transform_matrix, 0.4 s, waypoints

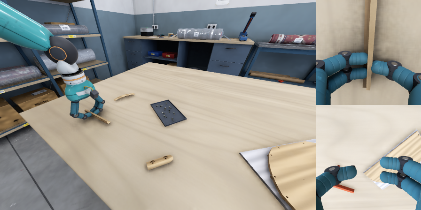R 340 -377 259, 0 0 -100, 0 100 0, 31, tips 0 -24 130, 12 23 131, -12 23 131. L 328 439 5, 0 1 -100, -100 -2 0, 2, tips 0 11 129, 12 -7 130, -12 -7 130. Base. Head 30 36. Camera 184 44 291, 70 41 -59, 51 -86 0
right matrix: -1.000 -0.001 0.000 0.340 -0.001 1.000 -0.002 -0.377 0.000 -0.002 -1.000 0.259; gripper: 0.031; thumb: 0.000 -0.024 0.130; index: 0.012 0.023 0.131; middle: -0.012 0.023 0.131
left matrix: 0.017 -1.000 0.005 0.328 -1.000 -0.017 0.006 0.439 -0.006 -0.005 -1.000 0.005; gripper: 0.002; thumb: 0.000 0.011 0.129; index: 0.012 -0.007 0.130; middle: -0.012 -0.007 0.130
base: 0.000 0.000 0.000
head: 0.532 0.629

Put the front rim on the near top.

right matrix: -0.906 0.418 0.068 0.347 0.423 0.899 0.111 -0.396 -0.015 0.129 -0.991 0.248
left matrix: 0.017 -1.000 0.005 0.328 -1.000 -0.017 0.006 0.439 -0.006 -0.006 -1.000 0.005; gripper: 0.000; thumb: 0.000 0.007 0.128; index: 0.012 -0.004 0.128; middle: -0.012 -0.004 0.128
head: 0.530 0.629
